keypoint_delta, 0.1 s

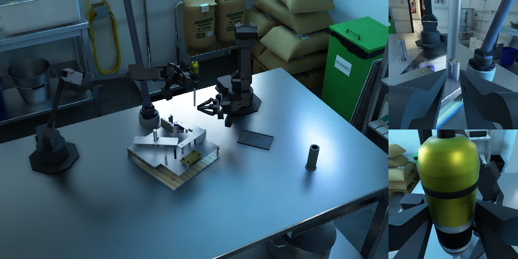R -7 979 1588, 79 34 50, 54 0 -84, 34. L 8 1151 1585, -99 14 2, 2 1 100, 13. Camera 1308, -1 63 78, 100 1 0

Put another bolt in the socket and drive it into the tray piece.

R500500500503500496497500504 L500500500500500500500500500
